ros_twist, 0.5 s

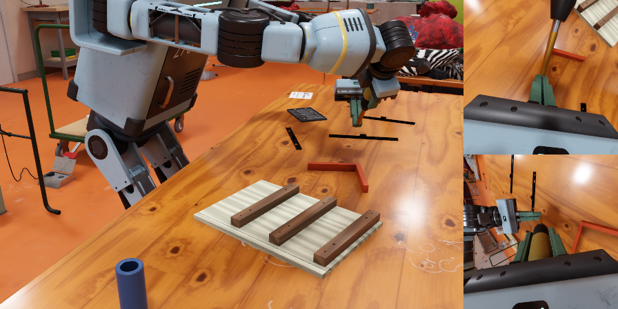R 592 8 190, -25 66 -71, 45 -57 -69, 32. L 552 111 92, 23 -61 -76, -94 -35 0, 2. Base. Camera 730 -1104 471, -39 84 -37, 91 41 -2

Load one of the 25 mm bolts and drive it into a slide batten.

right_twist: {linear: {x: 0.000, y: 0.001, z: -0.001}, angular: {x: -0.25, y: 0.63, z: -0.68}}
right_gripper: {position: 0.000}
left_twist: {linear: {x: 0.000, y: 0.000, z: 0.000}, angular: {x: 0.00, y: 0.00, z: 0.00}}
left_gripper: {position: 0.000}
cmd_vel: {linear: {x: 0.000, y: 0.000}, angular: {z: 0.000}}
